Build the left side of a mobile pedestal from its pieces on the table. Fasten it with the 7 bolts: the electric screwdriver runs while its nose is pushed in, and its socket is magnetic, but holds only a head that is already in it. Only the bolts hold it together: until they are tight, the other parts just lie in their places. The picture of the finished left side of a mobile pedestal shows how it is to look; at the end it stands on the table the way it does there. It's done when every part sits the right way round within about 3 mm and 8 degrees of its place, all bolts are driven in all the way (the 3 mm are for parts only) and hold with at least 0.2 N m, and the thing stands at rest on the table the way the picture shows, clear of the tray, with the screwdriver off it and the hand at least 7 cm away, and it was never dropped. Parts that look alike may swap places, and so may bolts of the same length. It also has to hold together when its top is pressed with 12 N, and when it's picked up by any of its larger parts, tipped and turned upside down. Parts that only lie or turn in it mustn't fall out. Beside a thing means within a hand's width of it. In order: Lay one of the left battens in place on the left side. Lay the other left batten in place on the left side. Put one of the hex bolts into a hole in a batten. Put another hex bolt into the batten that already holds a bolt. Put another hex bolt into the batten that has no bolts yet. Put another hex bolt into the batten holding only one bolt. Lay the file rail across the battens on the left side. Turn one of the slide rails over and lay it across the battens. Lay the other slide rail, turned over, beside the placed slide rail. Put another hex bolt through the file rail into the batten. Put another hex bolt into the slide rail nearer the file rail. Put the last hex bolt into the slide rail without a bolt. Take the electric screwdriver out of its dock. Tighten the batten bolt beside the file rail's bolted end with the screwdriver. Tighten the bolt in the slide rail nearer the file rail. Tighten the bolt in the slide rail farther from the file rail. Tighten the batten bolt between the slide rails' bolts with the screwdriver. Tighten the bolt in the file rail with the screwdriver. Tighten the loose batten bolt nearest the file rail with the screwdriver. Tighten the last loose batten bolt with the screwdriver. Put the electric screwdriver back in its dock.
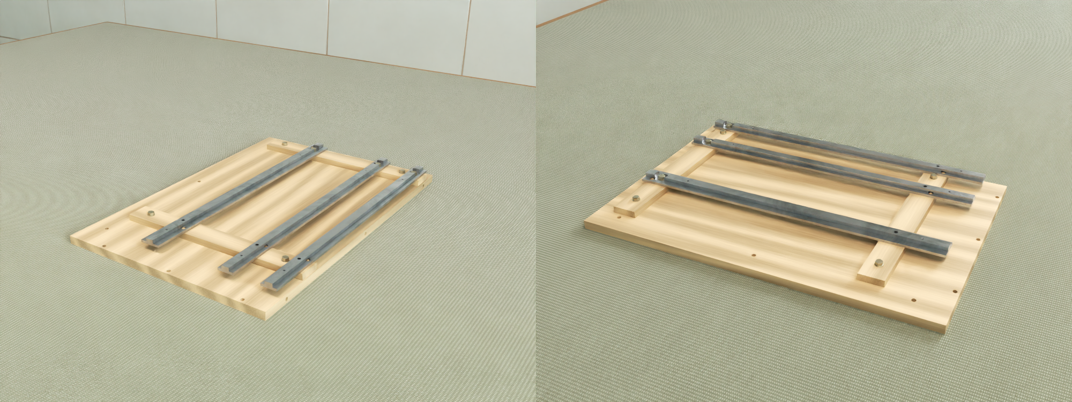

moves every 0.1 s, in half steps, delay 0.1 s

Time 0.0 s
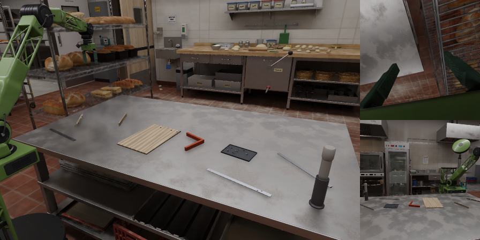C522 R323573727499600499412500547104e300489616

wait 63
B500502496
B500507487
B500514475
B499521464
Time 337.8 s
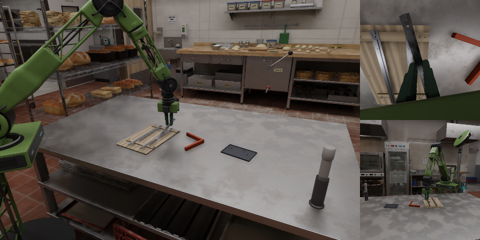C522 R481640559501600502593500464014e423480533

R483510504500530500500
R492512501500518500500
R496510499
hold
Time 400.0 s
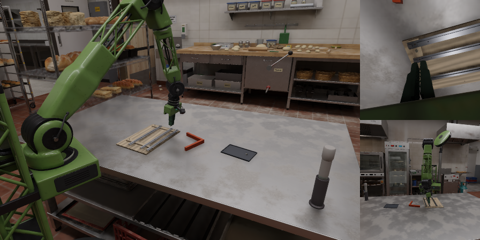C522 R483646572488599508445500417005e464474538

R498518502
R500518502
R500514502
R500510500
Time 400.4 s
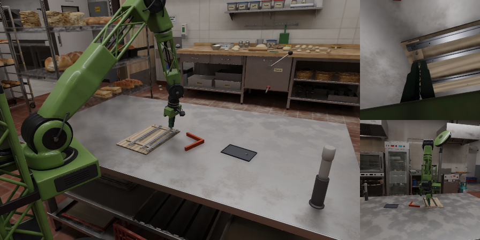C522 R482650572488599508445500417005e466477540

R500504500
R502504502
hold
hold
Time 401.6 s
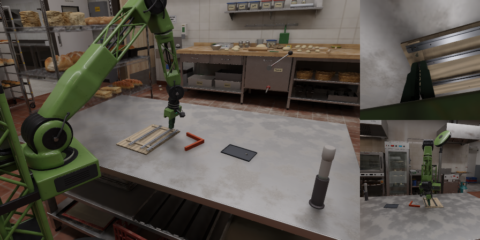C522 R482651572488599508445500417005e467478541

R498502500
R498504502502500502500
R500504500
R500502500502500502500
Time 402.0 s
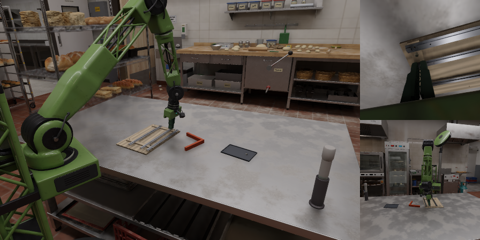C522 R482652572487599509445500416005e467478541

R500502500
hold
R500500500
hold
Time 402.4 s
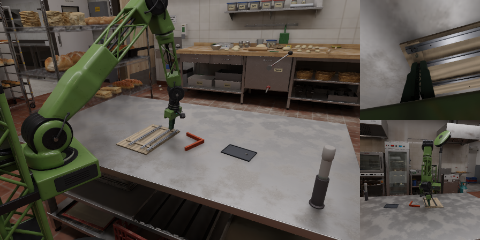C522 R482652572486599509445500417005e468479541

hold
hold
hold
hold
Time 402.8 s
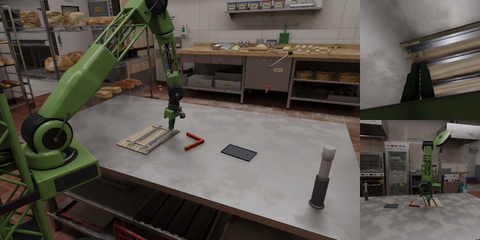C522 R482652572486599509445500417005e468479541

hold
hold
hold
hold
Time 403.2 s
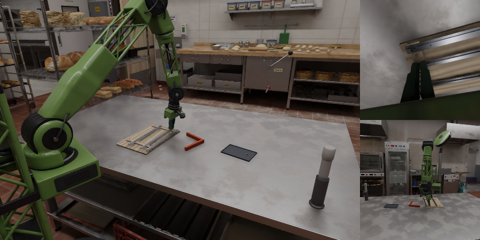C522 R482652572486599509445500417005e468479541

hold
hold
hold
hold
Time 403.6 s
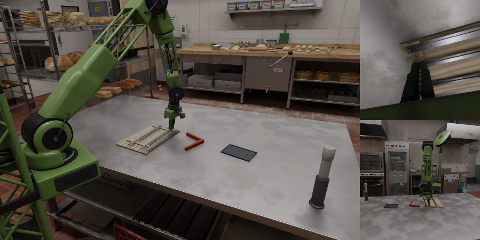C522 R482652572486599509445500417005e468479541

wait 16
R500502500
R500504500
R500506500
R502504500
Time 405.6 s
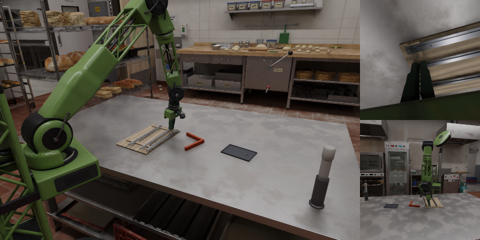C522 R482653572486599509445500417005e468479541

R502504498
hold
hold
R500504500
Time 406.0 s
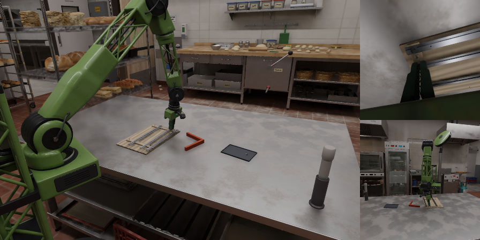C522 R482653572486599509445500417005e468479541

R498504502
hold
hold
hold
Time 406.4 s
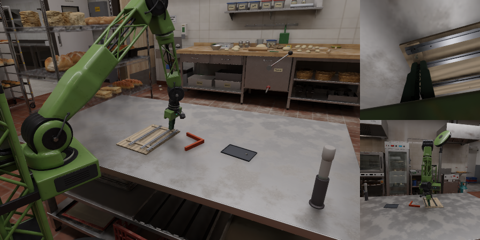C522 R482653572486599509445500417005e468479541

R500504500
hold
hold
hold
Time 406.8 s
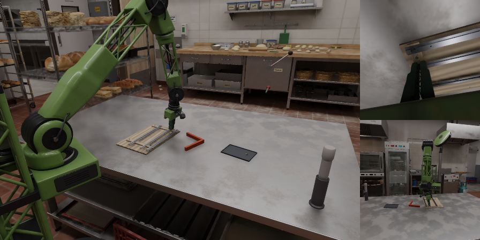C522 R482653572486599509445500417005e468479541

hold
hold
hold
hold
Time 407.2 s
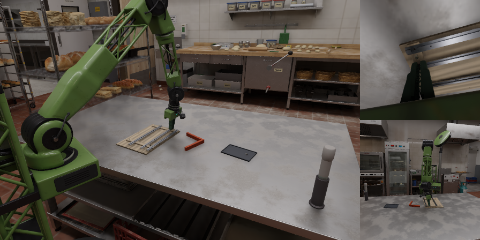C522 R482653572486599509445500417005e468479541

hold
hold
hold
hold
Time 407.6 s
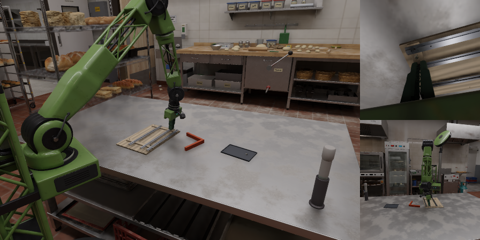C522 R482653572486599509445500417005e468479541

hold
hold
hold
hold
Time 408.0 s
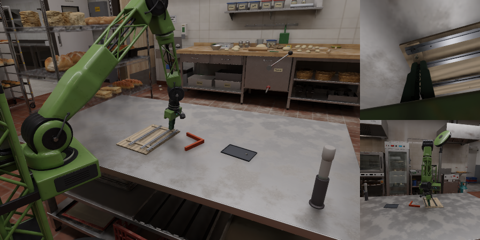C522 R482653572486599509445500417005e468479541

hold
hold
hold
hold
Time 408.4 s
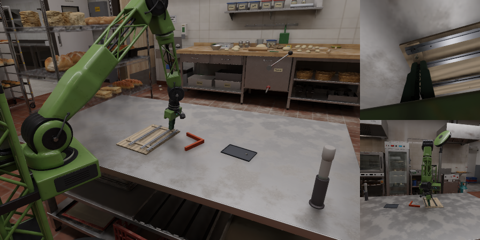C522 R482653572486599509445500417005e468479541

hold
hold
hold
hold
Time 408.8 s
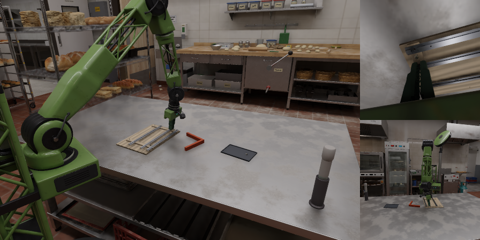C522 R482653572486599509445500417005e468479541

hold
hold
hold
hold
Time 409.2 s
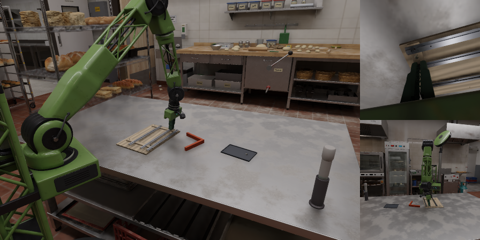C522 R482653572486599509445500417005e468479541

hold
hold
hold
hold
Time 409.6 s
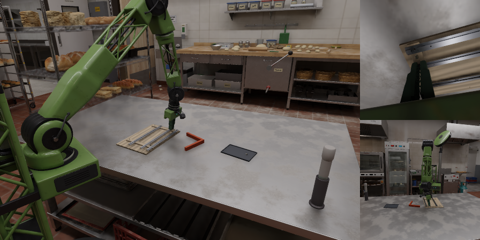C522 R482653572486599509445500417005e468479541

hold
hold
hold
hold
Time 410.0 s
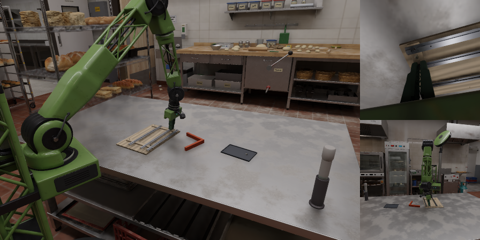C522 R482653572486599509445500417005e468479541

hold
hold
R500504500503500506500
R500504500508500513500
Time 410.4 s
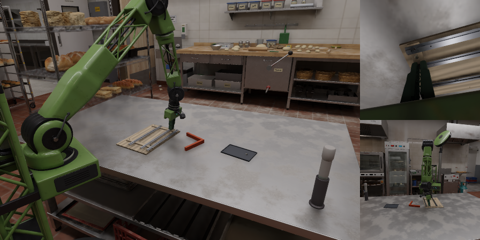C522 R482653572485598510445500417005e468479541

R502504500510500516500
R502502500510500516514
R504504499500500500506
R509504495487500480500
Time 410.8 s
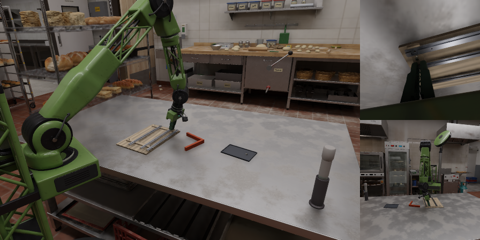C522 R482653572475595516445499417009e474482538

R506500497487500478500
R504496499
R500482500498500498500
R500464500
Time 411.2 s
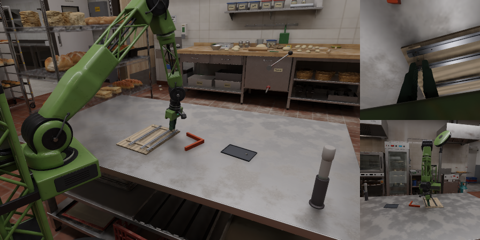C522 R484652571486599509445500417012e469479540

R500450500
R500444498
R500452498
R500466498
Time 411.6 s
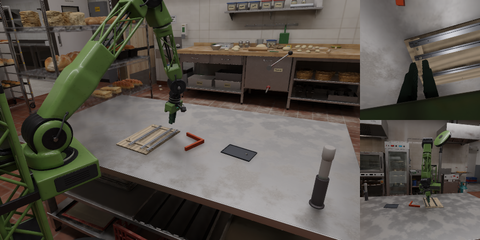C522 R483641571486599509445500416012e464472536

R502482500
R500492500
hold
hold
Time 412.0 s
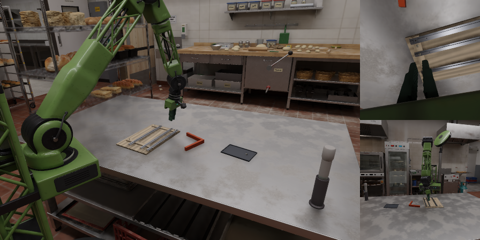C522 R484637571486599509445500417012e462468533

hold
hold
hold
hold
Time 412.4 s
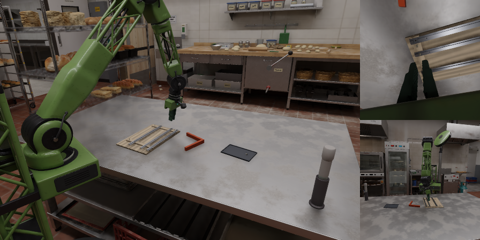C522 R484637571486599509445500417012e462468533

hold
hold
hold
hold
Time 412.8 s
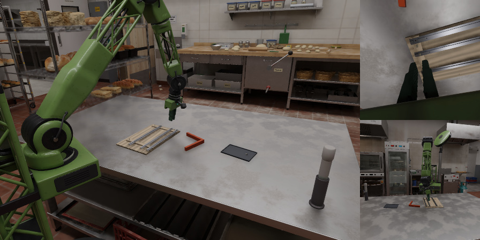C522 R484637571486599509445500417012e462468533

hold
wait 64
B498504495
B494513483
B490525468
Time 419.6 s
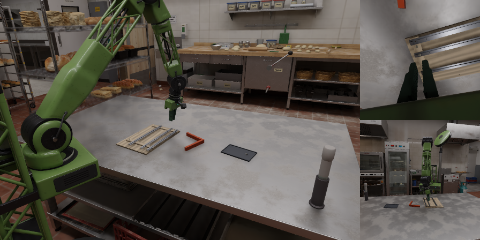C522 R484638570486599509444500417012e462468533

B485535455
B479543444
B475549436
B471551431
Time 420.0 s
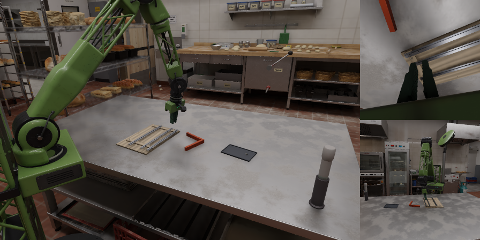C522 R486637559487599511432500426012e459468526

B467550430
B465547431
B466542437
B469534446
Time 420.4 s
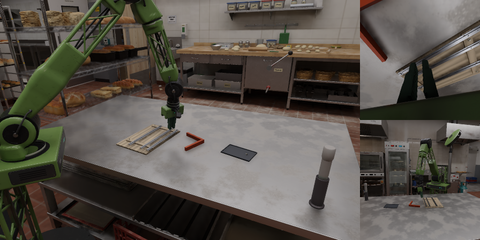C522 R483637539490599514418500443012e450468513

B474525457
B482516470
B491508485
hold
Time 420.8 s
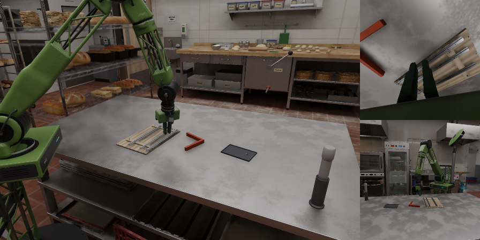C522 R479637526492599515412500453012e442468503

hold
hold
hold
hold
hold
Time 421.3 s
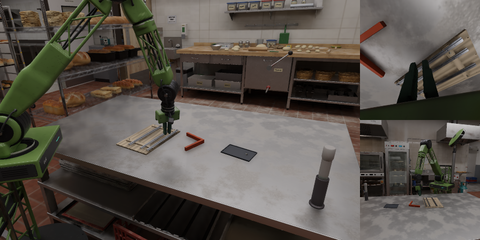C522 R479637526492599515412500453012e442468503

hold
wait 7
R506500499500506502500
R514500498501516504500
R527502494503530508500
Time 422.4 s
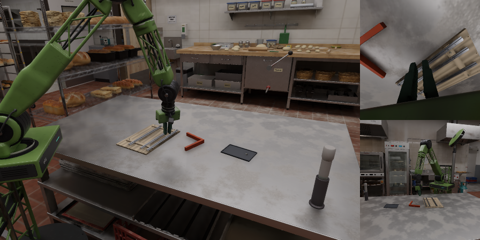C522 R480637526491598515410499456012e442468503

R538504489502542512500
R546506488502552514500
R550502487504560517500
R555502485503562519500
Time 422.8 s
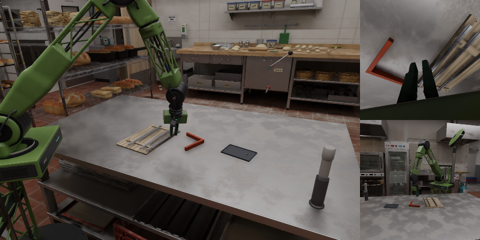C522 R489638524488597520401490490012e447472499

R557504486503562521500
R558504490505562523500
R558502490505560523503
R558504488505560523500
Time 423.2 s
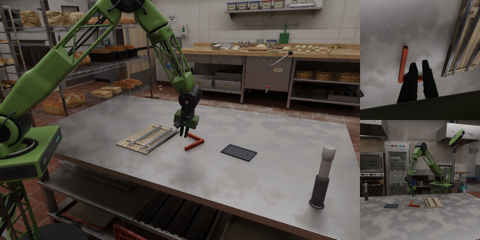C522 R502639521484594530411473536013e454478492

R557504486505560525500
R557504484504560527500
R558500488506560527500
R559500486506558527500
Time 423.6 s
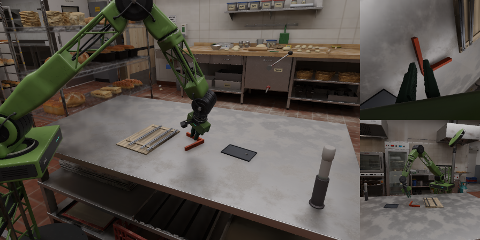C522 R515639519482589541443457570015e461485485

R559502486506558529500
R560502486506558531500
R562502487507556533500
R560502486509554534500
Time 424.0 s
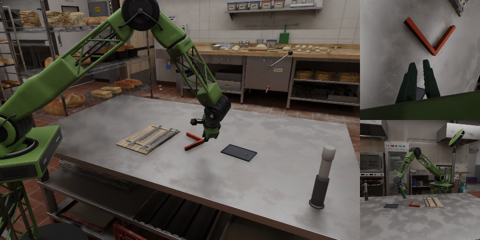C522 R528639516483583553490445583015e468493478

R560500486509554536504
R562498489509554538500
R564500489509552538506
R564500487511550540500
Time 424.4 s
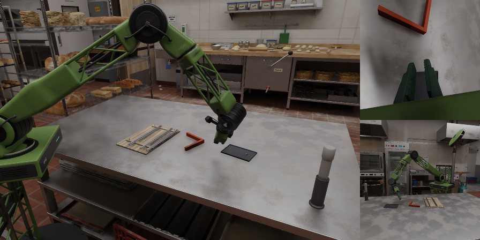C522 R543639513484575565539445573022e474503471

R567500485511550540500
R567502485512548542500
R566500487514546544500
R569500485514546546500
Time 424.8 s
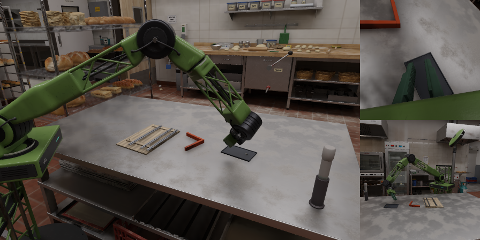C522 R557639509488564576578459547022e481515464

R567500483514544546500
R562504487514538544500
R556510488515532540500
R544518490512524530500
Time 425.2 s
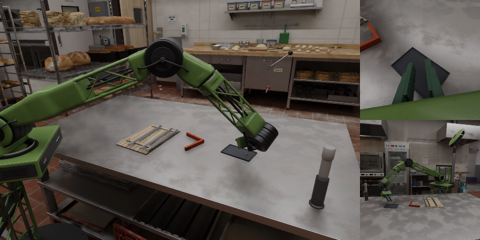C522 R572640506492553585598488517022e487529458

R529522494507516519500
R514520498505510509500
R504516499502504502500
hold
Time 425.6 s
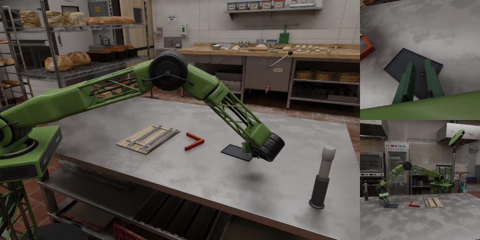C522 R578644504495547588600501505022e491540455

hold
hold
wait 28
R500500500500500500497
R500504500500498500500
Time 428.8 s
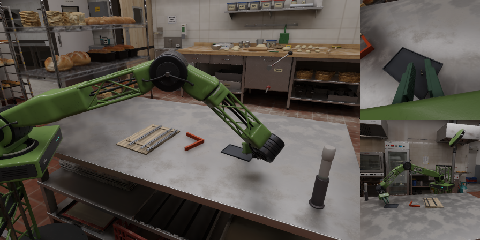C522 R578644504495547588600501506022e491540455

R498508500500494500493
R496514499500490500500
R494520499500490500500
R494522499500492500500
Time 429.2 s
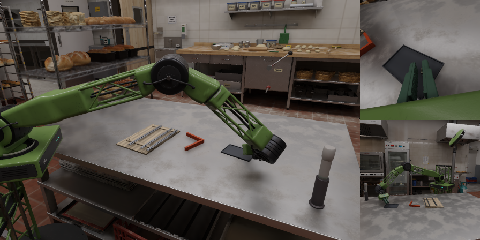C522 R577647504490548587599500511012e492543455

R496520499500494500500
R498518500
R500516502
R500508502
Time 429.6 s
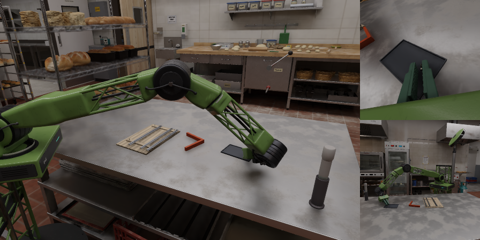C522 R576651504487548587599501514012e493548456

R502506500
R500504500
R500504500
hold
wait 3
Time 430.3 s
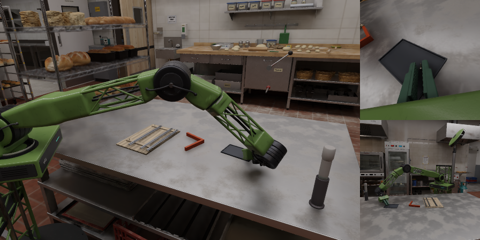C522 R576652504487547587599500514012e493549456

R500504500500500500500
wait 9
R500504500500500500494
R500504500500500500494
hold
R500504500
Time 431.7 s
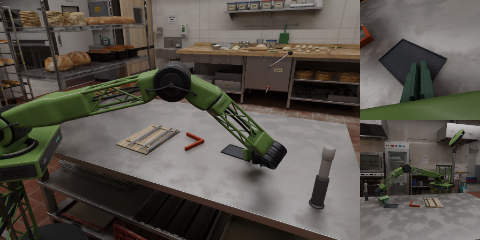C522 R576652504487547587599500514006e493550456

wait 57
R500502500
R502496500498502502500
R502488500495506503500
R502472498495510507500
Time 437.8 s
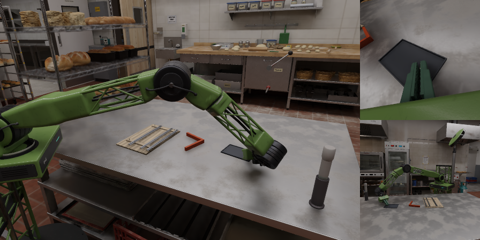C522 R576651504488548587599501513005e493549456

R500458500493512507500
R494454503492510503500
R486454510490504497500
R475470519490490484500
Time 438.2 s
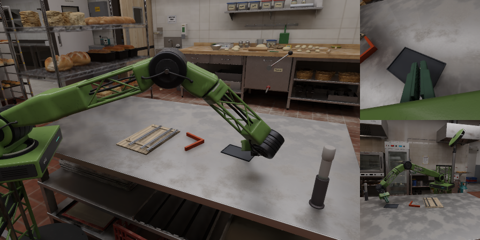C522 R576642505493552585600505505005e490538456

R464484527487476474500
R453494532489464464500
R448500537490456458500
R448502539490452458500
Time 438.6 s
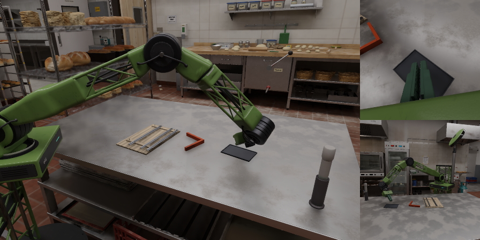C522 R567639511489560579595483526005e486526463

R448500537492452458500
R451500535493450461500
R453500534493450461500
R451500535493448463500
